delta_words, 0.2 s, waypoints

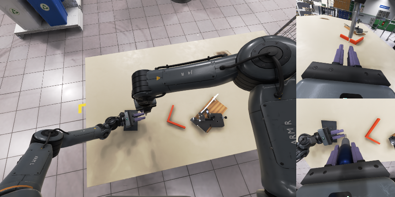R -14 630 187, 0 100 1, 97 0 26, 35. L -35 814 188, 96 11 26, 26 0 -97, 17. Base. Head 0 69. Camera 875, 0 93 36, 100 0 0

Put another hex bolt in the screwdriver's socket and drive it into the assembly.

R right 25 near 1 cw 2 close 35 L left 16 up 14 near 3 tipnear 5 ccw 1 tipleft 1 E500500
